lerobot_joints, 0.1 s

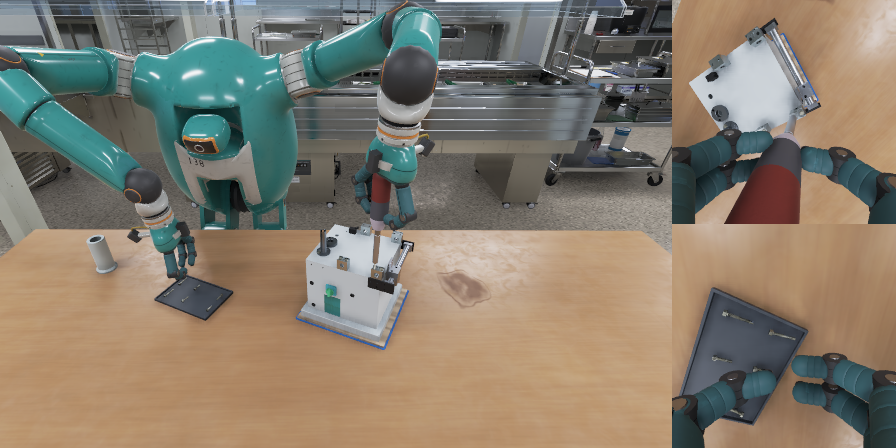R joints 115 37 -119 107 -76 40 76, 375 -32 44, -11 13 -99, -99 -9 10, 11, tips 0 -15 129, 12 14 131, -12 14 131. L joints 122 75 -114 71 -56 88 45, 521 396 279, -13 -8 -99, 83 54 -15, 21, tips 0 19 129, 12 -17 130, -12 -21 130. Torso joints 459. Base. Camera 1057 323 607, -84 0 -54, 0 100 0
{"right_j1.pos": 114.6, "right_j2.pos": 36.5, "right_j3.pos": -118.6, "right_j4.pos": 107.3, "right_j5.pos": -76.0, "right_j6.pos": 40.0, "right_j7.pos": 76.0, "right_grip.pos": 9, "right_thumb_x.pos": 0.0, "right_thumb_y.pos": -14.8, "right_thumb_z.pos": 129.3, "right_index_x.pos": 11.5, "right_index_y.pos": 13.9, "right_index_z.pos": 130.5, "right_middle_x.pos": -11.5, "right_middle_y.pos": 13.7, "right_middle_z.pos": 130.7, "left_j1.pos": 122.5, "left_j2.pos": 75.1, "left_j3.pos": -114.3, "left_j4.pos": 70.6, "left_j5.pos": -55.6, "left_j6.pos": 87.9, "left_j7.pos": 45.2, "left_grip.pos": 17, "left_thumb_x.pos": 0.0, "left_thumb_y.pos": 19.3, "left_thumb_z.pos": 128.7, "left_index_x.pos": 11.5, "left_index_y.pos": -16.5, "left_index_z.pos": 130.4, "left_middle_x.pos": -11.5, "left_middle_y.pos": -20.8, "left_middle_z.pos": 129.7, "t1.pos": 459.3, "forward.pos": 0.0, "left.pos": 0.0, "turn_left.pos": 0.0}

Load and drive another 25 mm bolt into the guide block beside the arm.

{"right_j1.pos": 114.8, "right_j2.pos": 36.7, "right_j3.pos": -118.6, "right_j4.pos": 107.5, "right_j5.pos": -76.1, "right_j6.pos": 40.0, "right_j7.pos": 76.1, "right_grip.pos": 9, "right_thumb_x.pos": 0.0, "right_thumb_y.pos": -15.2, "right_thumb_z.pos": 130.0, "right_index_x.pos": 11.5, "right_index_y.pos": 14.1, "right_index_z.pos": 130.8, "right_middle_x.pos": -11.5, "right_middle_y.pos": 14.0, "right_middle_z.pos": 131.0, "left_j1.pos": 123.5, "left_j2.pos": 74.6, "left_j3.pos": -116.6, "left_j4.pos": 70.6, "left_j5.pos": -54.5, "left_j6.pos": 86.8, "left_j7.pos": 44.7, "left_grip.pos": 5, "left_thumb_x.pos": 0.0, "left_thumb_y.pos": 7.4, "left_thumb_z.pos": 122.6, "left_index_x.pos": 11.5, "left_index_y.pos": -5.6, "left_index_z.pos": 123.5, "left_middle_x.pos": -11.5, "left_middle_y.pos": -10.8, "left_middle_z.pos": 125.5, "t1.pos": 458.7, "forward.pos": 0.0, "left.pos": 0.2, "turn_left.pos": 0.0}
